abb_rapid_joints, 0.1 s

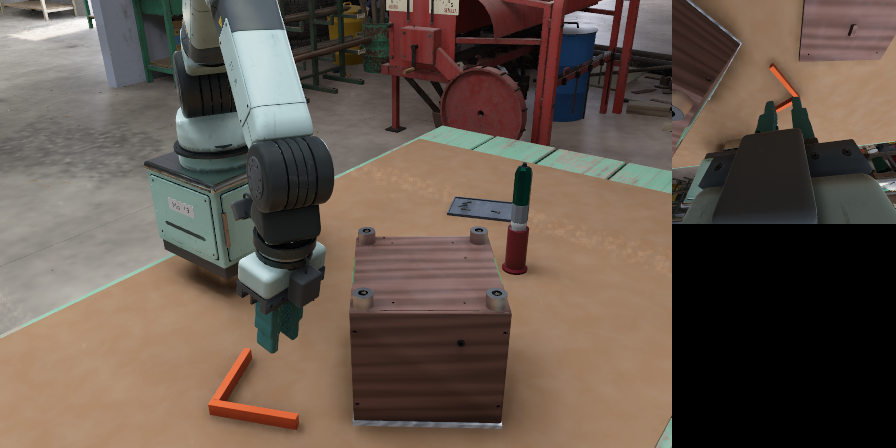R joints 31 44 2 95 -9 52 -23, 412 -288 179, -20 0 -98, 0 -100 0, 24. Camera 890 -694 634, -61 66 -45, 75 66 -4
MoveAbsJ [30.7,44.1,1.8,94.6,-8.7,51.5,-23.1], vmax, fine, tool0;
g_MoveTo 23.7;

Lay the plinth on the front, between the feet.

MoveAbsJ [35.3,49.0,1.8,88.6,-7.3,49.4,-25.8], vmax, fine, tool0;
